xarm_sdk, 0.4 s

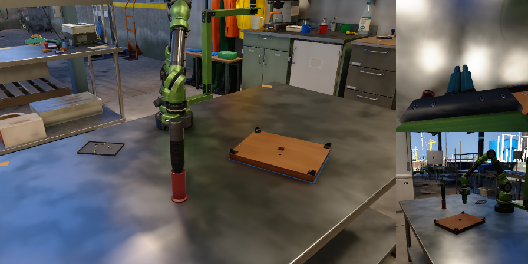R 301 -196 69, -1 0 -100, -32 95 0, 6. Camera 1079 -730 534, -71 57 -40, 63 78 -2
arm.set_servo_cartesian([301.0, -196.3, 68.8, -180.0, -0.6, -161.1])
arm.set_gripper_position(54)

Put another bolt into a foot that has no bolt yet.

arm.set_servo_cartesian([350.0, -120.8, 70.0, -180.0, -0.4, -140.1])
arm.set_gripper_position(0)
